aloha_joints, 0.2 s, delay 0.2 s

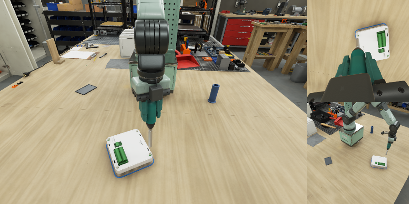R joints -2 37 3 96 -3 46 -18, 509 9 228, 0 0 -100, 42 -91 -1, 34. Camera 887 24 534, -82 -2 -57, -4 100 2
[-0.033, 0.650, 0.058, 1.684, -0.046, 0.809, -0.322, 0.36]

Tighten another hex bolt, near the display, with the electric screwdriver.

[-0.036, 0.703, 0.055, 1.687, -0.050, 0.754, -0.318, 0.00]
